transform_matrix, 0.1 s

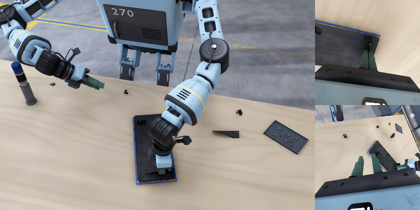R 398 -69 164, -30 71 -64, 30 71 64, 24. L 633 239 38, 4 0 -100, 95 32 4, 0. Base. Camera 1184 347 959, -67 -15 -72, -23 97 1
right matrix: -0.906 0.301 -0.298 0.398 0.001 0.705 0.709 -0.069 0.424 0.642 -0.639 0.164; gripper: 0.024
left matrix: -0.319 0.947 0.042 0.633 0.948 0.319 0.004 0.239 -0.009 0.041 -0.999 0.038; gripper: 0.000
base: 0.000 0.000 0.000

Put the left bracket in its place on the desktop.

right matrix: -0.906 0.301 -0.299 0.399 0.001 0.705 0.709 -0.069 0.424 0.642 -0.639 0.164
left matrix: -0.320 0.946 0.041 0.631 0.947 0.320 0.009 0.238 -0.005 0.042 -0.999 0.036
